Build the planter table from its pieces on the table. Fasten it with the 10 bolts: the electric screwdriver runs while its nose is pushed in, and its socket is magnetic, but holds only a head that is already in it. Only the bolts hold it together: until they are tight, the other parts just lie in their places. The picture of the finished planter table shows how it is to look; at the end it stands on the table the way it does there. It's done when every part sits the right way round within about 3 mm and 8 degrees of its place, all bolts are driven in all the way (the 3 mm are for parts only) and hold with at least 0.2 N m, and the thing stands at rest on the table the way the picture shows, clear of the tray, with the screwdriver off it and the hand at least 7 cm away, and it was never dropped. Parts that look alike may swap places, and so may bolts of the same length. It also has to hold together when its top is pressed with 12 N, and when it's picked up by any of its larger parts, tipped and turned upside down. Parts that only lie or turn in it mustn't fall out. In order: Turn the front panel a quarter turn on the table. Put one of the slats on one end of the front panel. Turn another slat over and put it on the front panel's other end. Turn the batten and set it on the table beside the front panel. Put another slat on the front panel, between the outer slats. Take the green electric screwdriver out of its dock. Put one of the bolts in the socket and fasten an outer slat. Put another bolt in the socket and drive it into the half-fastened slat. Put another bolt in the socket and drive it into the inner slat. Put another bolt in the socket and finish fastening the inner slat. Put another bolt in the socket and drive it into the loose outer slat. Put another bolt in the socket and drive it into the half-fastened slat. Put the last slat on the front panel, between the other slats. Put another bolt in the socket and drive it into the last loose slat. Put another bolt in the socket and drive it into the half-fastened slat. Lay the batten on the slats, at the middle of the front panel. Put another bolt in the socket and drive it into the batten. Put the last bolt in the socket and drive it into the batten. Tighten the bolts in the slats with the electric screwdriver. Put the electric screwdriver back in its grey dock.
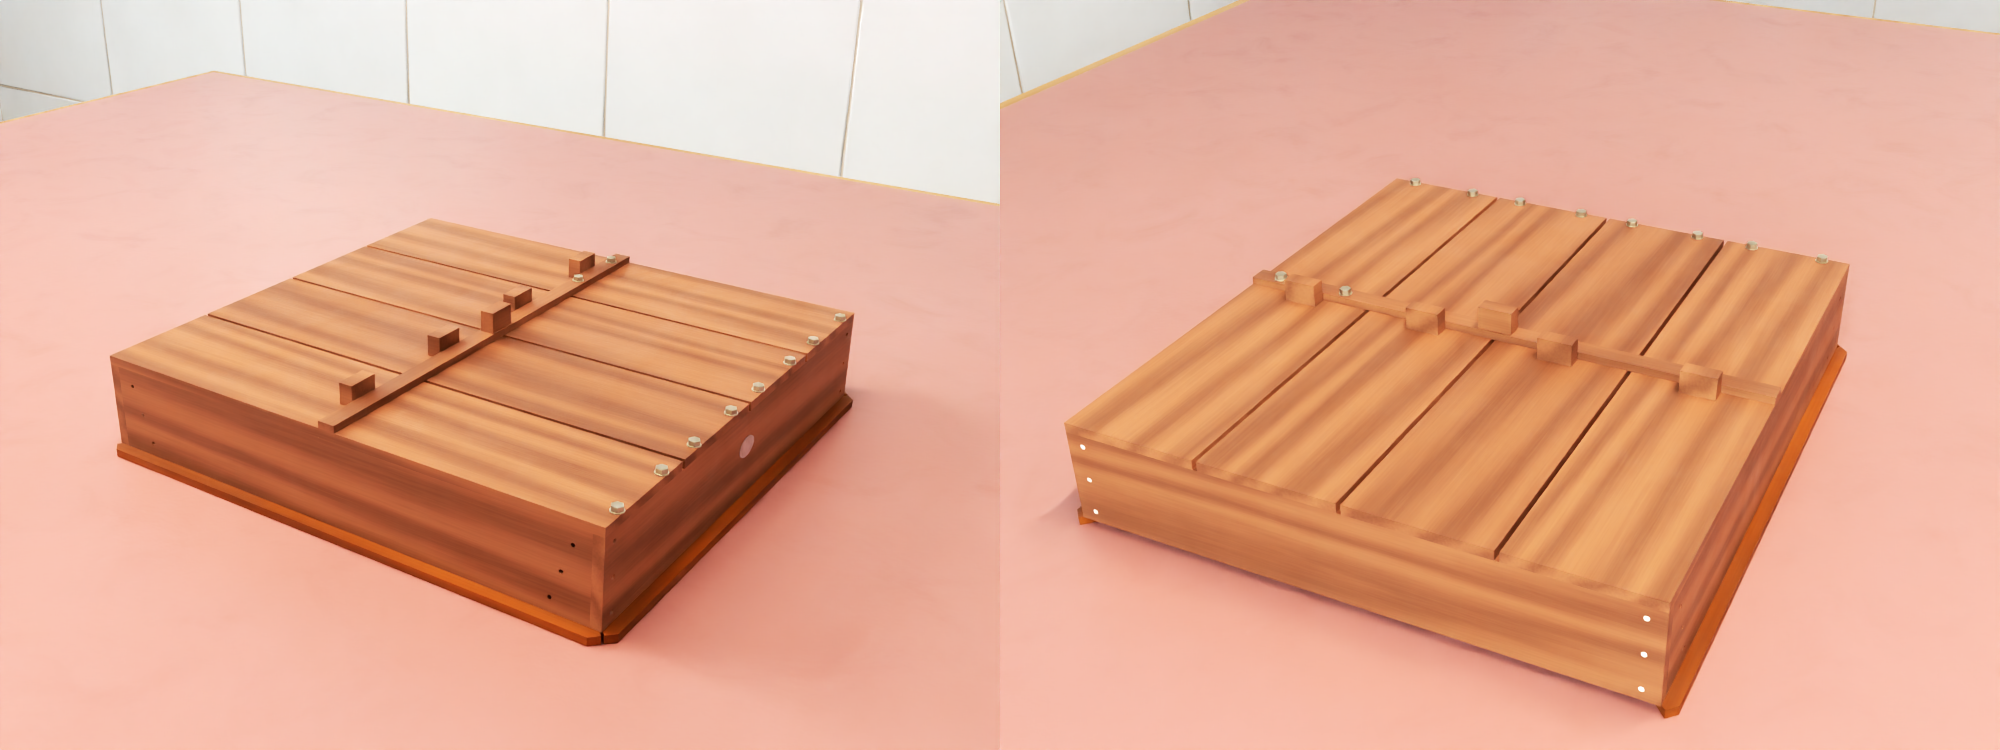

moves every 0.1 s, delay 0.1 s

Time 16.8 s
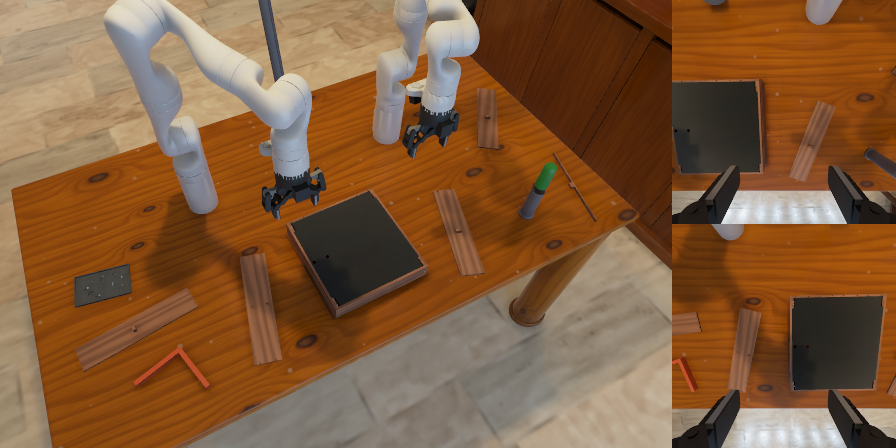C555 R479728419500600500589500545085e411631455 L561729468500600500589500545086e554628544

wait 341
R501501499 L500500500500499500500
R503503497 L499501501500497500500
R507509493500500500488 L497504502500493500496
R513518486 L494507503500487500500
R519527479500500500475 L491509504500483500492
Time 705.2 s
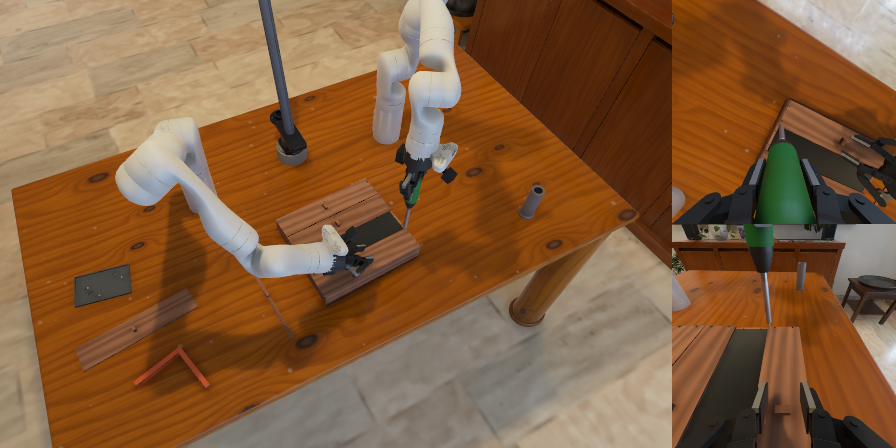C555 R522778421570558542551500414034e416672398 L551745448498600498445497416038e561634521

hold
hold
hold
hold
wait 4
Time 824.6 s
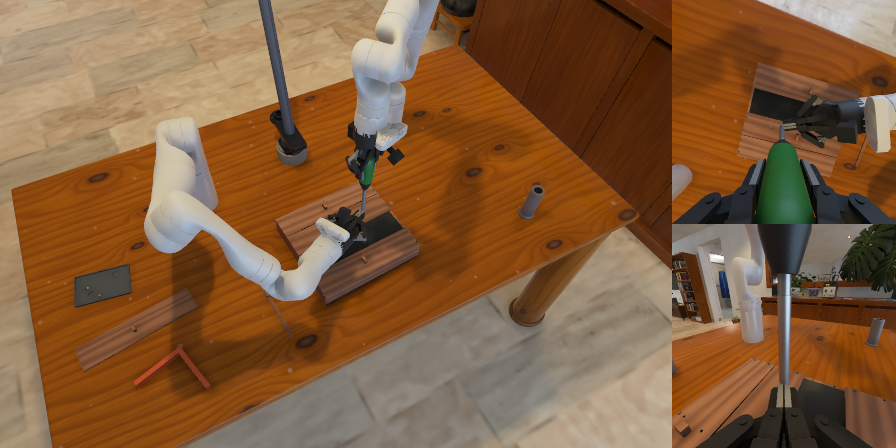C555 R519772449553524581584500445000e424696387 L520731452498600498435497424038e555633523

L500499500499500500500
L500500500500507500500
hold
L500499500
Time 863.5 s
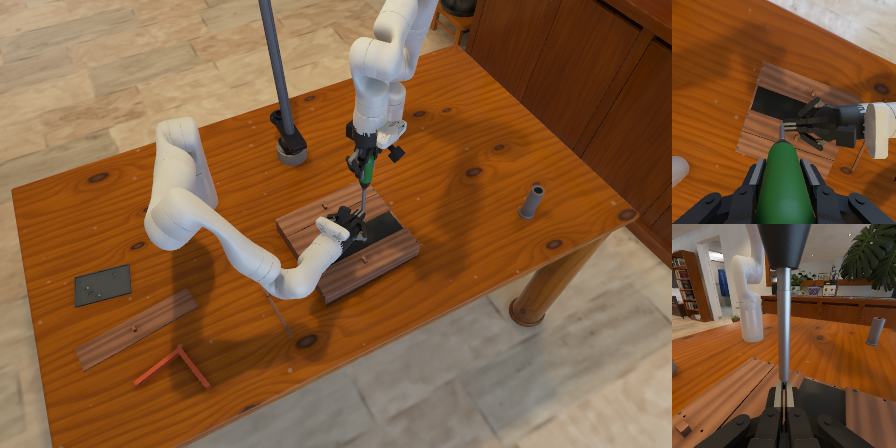C555 R519772449553525581584500445002e424694388 L520730452498600499431498427038e554633523

L501501500500536500500e532511484
L501501501500538500500e534514481
L502501500500534500500e533517480
L502501500500520500500
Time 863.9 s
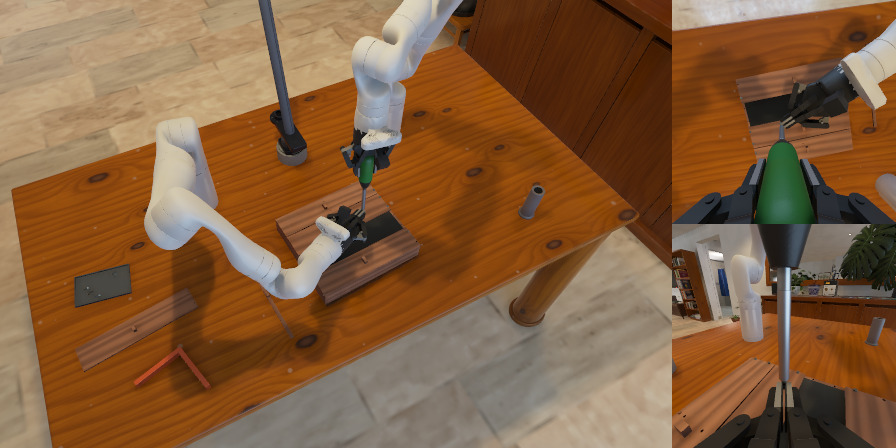C555 R519772449553525581584500445002e424694388 L521730452497600500404497474038e567637516

L501501499500503500500
L501501499500483499500e485491510
L500501500500468499500e468484519
L499500500499463498500e463483522
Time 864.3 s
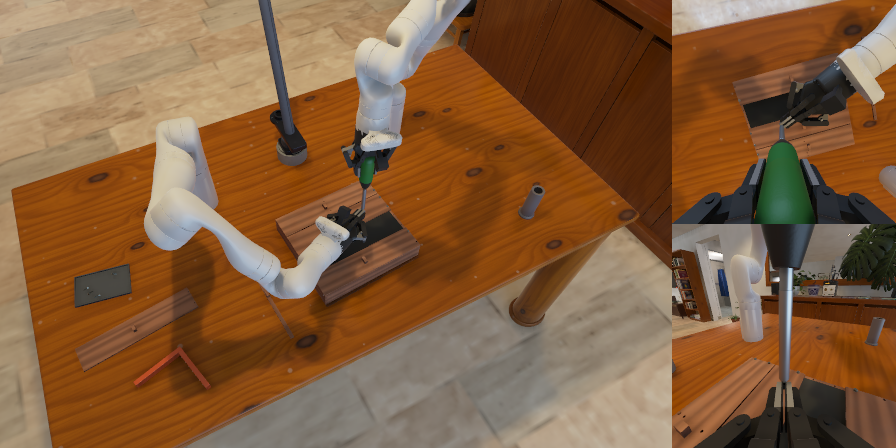C555 R519772449553525581584500445002e424694388 L521730452496600501406497467038e570639514

L499500500499464498500e466487518
L499500500499465498500e470491515
L500501500499468499500e475493512
R500499500 L500501500499481499500
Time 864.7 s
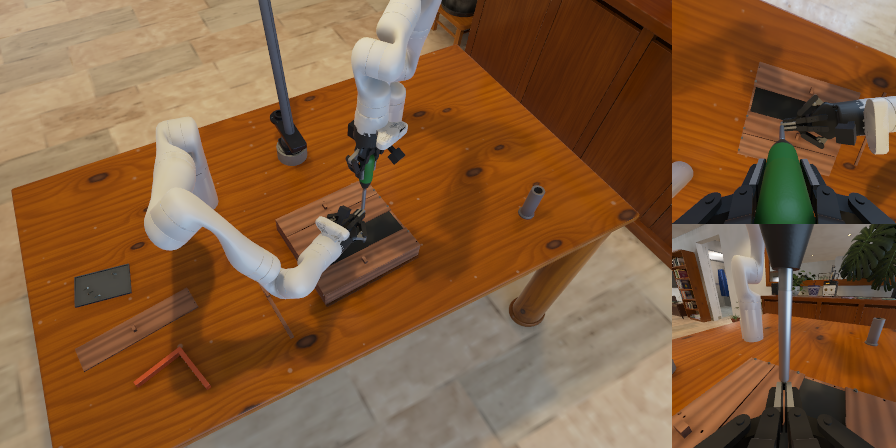C555 R519772449553525581584500445002e424694388 L521730452497600499436497423038e556633522

L500501499500494499500
L500500500500499500500
hold
L500501500
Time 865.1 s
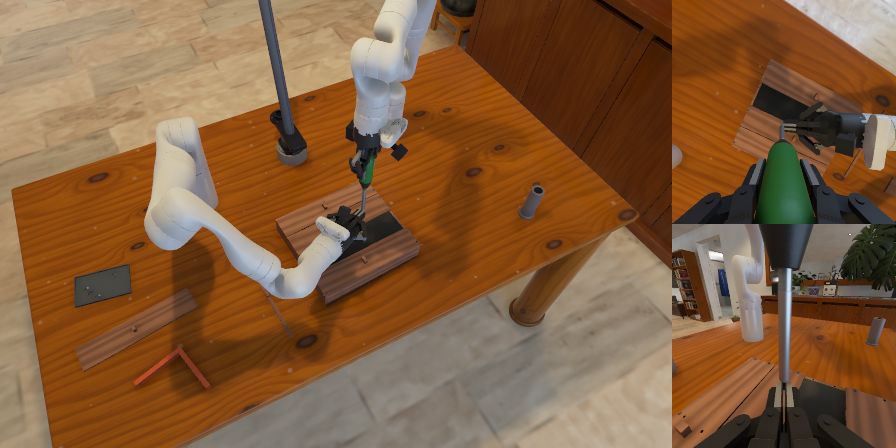C555 R519772449553525581584500445002e424694388 L520730452498600499446498416038e553632523

hold
hold
hold
hold
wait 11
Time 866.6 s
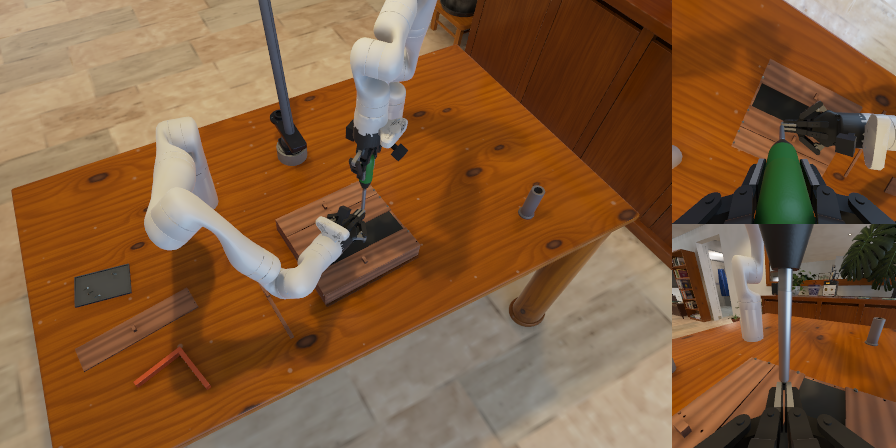C555 R519772449553525581584500445002e424694388 L520730452498600499445498416038e553632523

hold
L500500500
L500499500
L500499500499509500500
L500500500499523500500e514503495
L500500500500532500500e525507489
L501500500500535500500e530510485
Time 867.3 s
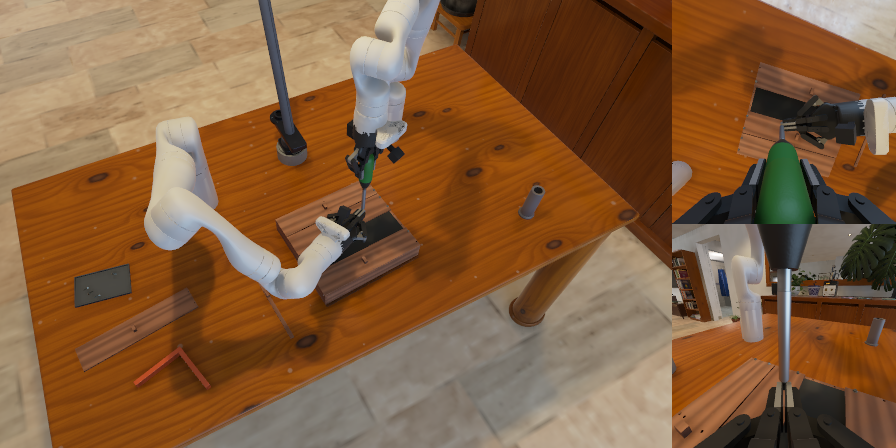C555 R519772449553525581584500445002e424694388 L520730452498600499428498431038e555633522

L501500500500536500500e533512483
L502500501500537500500e535516480
L501499500500529500500e528515482
L502499499500514500500
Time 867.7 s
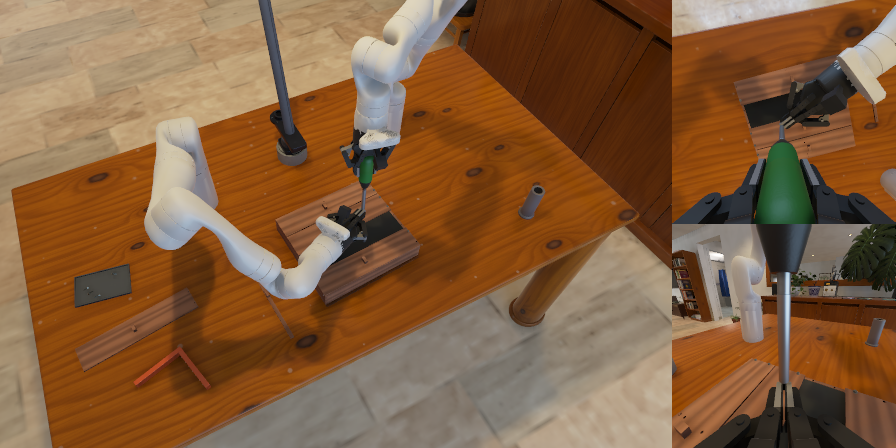C555 R519772449553525581584500446002e424694388 L521730453498600500402498478038e569638515

L501500499500495500500e495497502
L500500500500476499500e476487515
L499499500499465498500e464482521
L499498500499463498500e464485521
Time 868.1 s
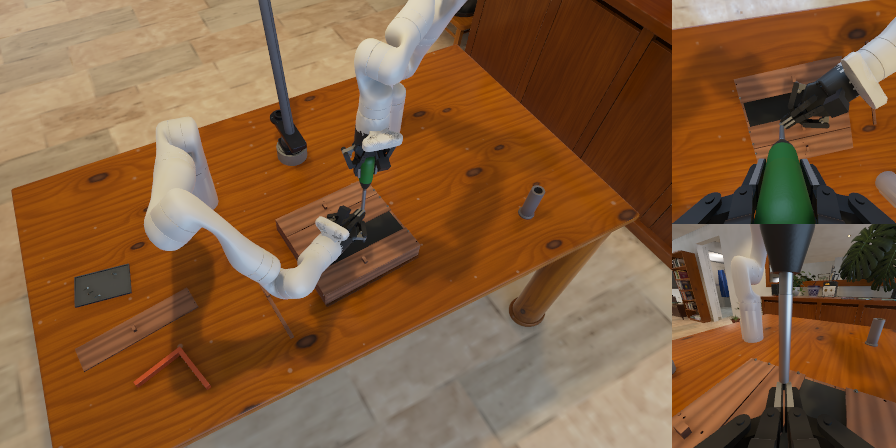C555 R519772449553524581584500445002e424695388 L521731452497600500407497462038e569638515

L500498499499464499500e468488517
L500498499499465499500e471491514
L499499500499472499500e477494510
L499499500499486499500
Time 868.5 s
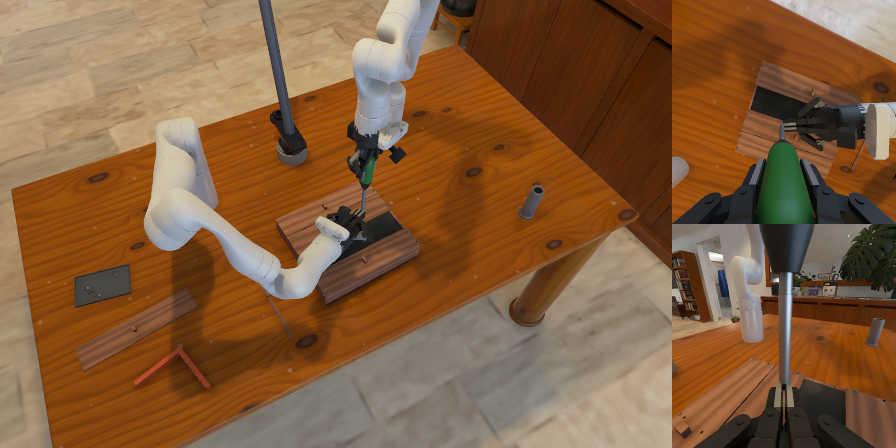C555 R519772449553524581584500445002e424694388 L520730452497600499440497420038e556633522

L500499500
hold
hold
hold
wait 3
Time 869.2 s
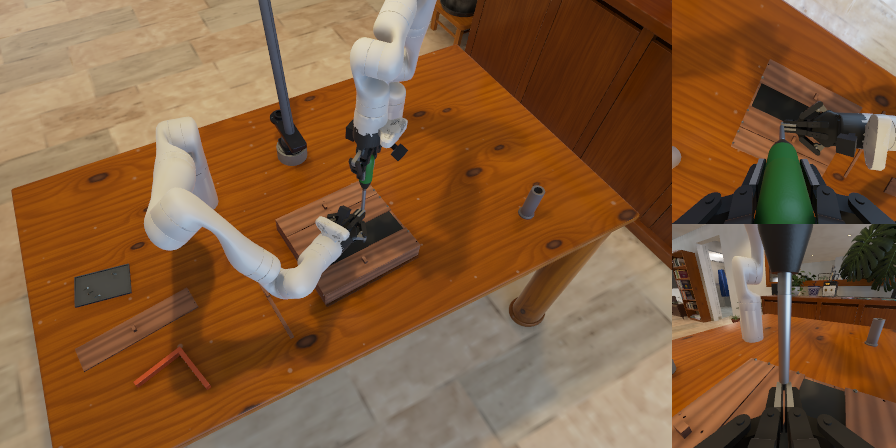C555 R519772449553525581584500445002e424694388 L520730452498600498445497416038e553632524

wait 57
R500500500500500500514
R500500500500500500503
hold
hold
hold
